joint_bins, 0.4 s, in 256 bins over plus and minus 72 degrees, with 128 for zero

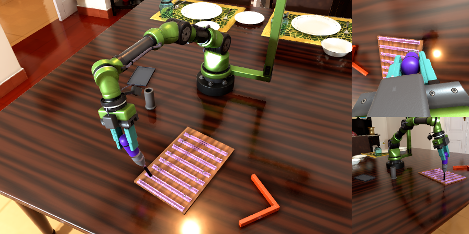R joints 12 54 0 39 -13 96 -44, 604 -72 185, 18 24 -95, 3 -97 -24, 35. Camera 1064 321 819, -66 -33 -68, -41 91 -4

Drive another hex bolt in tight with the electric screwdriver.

123 115 127 150 131 108 137 0
